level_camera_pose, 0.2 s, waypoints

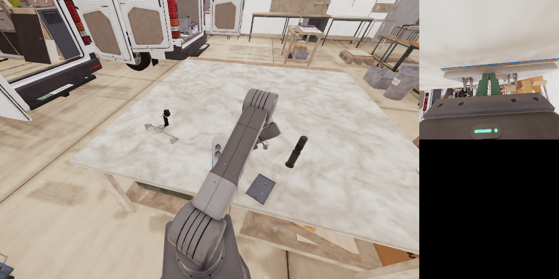R 166 702 679, -79 61 4, -5 0 -100, 6. Base. Camera 736, 0 68 73, 100 0 0
R542675420421561504495500400006 B500500500

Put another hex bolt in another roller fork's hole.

R541676420
